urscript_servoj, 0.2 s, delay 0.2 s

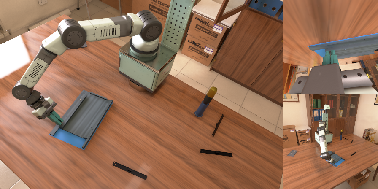R joints 29 79 12 56 20 72 41, 535 -140 799, -15 62 -77, -97 -24 0, 6. Camera 781 397 1703, -56 -28 -78, -57 81 12
servoj([0.5055, 1.3850, 0.2072, 0.9838, 0.3416, 1.2482, 0.7195])
rq_move(238)

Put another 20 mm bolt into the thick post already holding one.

servoj([0.5046, 1.3932, 0.2066, 0.9763, 0.3415, 1.2481, 0.7186])
rq_move(245)
